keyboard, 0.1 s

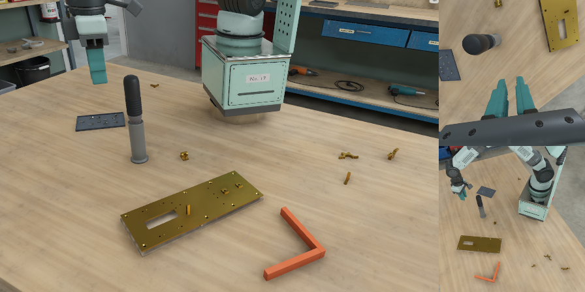R -241 242 646, 0 100 1, 42 1 -91, 18. Camera 506, 2 53 85, 100 -4 0

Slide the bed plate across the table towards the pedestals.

> d13 f16 s12 q1 x1
